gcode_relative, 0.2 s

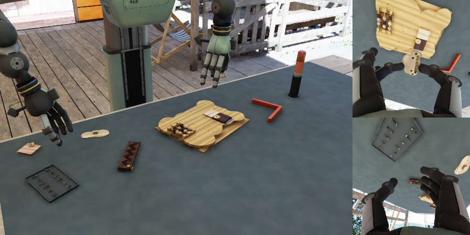R 481 -468 133, 24 31 -92, -92 38 -12, 52, tips 0 -40 145, 23 28 147, 0 29 147, -23 28 147. L 513 87 217, 1 -1 -100, -47 88 -1, 27, tips 0 24 129, 23 -77 145, 0 -21 131, -23 -78 145. Base. Camera 1340 -571 644, -75 44 -50, 51 86 0

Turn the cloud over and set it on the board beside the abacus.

T1 G91 G1 X-9.5 Y44.8 Z5.8 A8.9 B0.7 C-10.4 S36.4
T1 M100 (thumb) 0.0 7.2 0.0
T1 M100 (index) 0.0 0.1 0.7
T1 M100 (middle) 0.0 -0.8 0.6
T1 M100 (ring) 0.0 0.1 0.7
T2 G91 G1 X-13.5 Y-32.0 Z-12.1 A-0.3 B0.1 C14.0 S12.7
